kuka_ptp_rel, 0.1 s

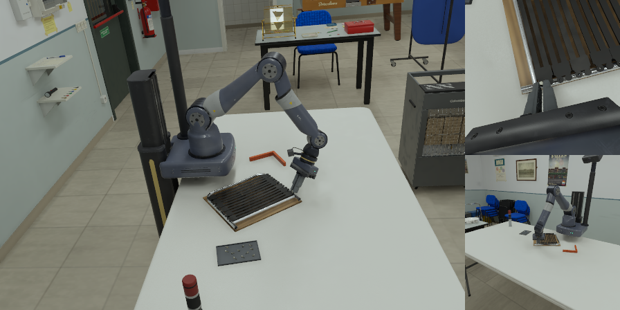R joints 10 62 83 -25 60 -28, 432 -151 37, -43 -30 -85, -57 82 0, 6. Torso joints 531. Base. Camera 399 -1564 986, -13 87 -48, 99 9 -10

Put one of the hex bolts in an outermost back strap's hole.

PTP_REL {A1 -0.11, A2 -0.03, A3 0.06, A4 0.05, A5 0.00, A6 0.09}
GRIP(0.3)
